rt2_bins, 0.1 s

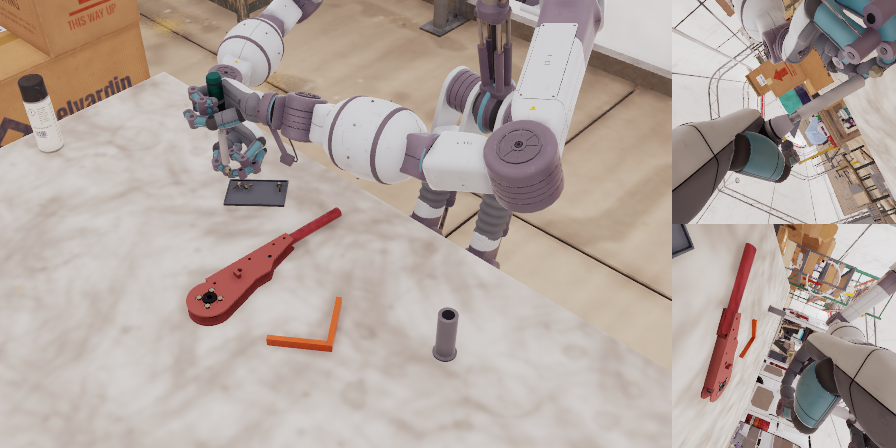R 585 -211 952, 90 37 -22, -37 93 4, 0, tips 24 50 133, 28 67 135, 9 55 79. L 652 -241 1132, 88 -48 -1, 48 87 -9, 0, tips 47 -76 128, 30 -50 81, 8 -50 80. Base. Camera 1337 900 1970, -52 -54 -66, -70 71 -3

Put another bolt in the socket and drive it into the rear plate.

0 128 128 128 128 128 128 255 128 128 128 128 128 128 128 128 128 128 128 128 128 128 128 255 128 128 128 128 128 128 128 128 128 128 128 128
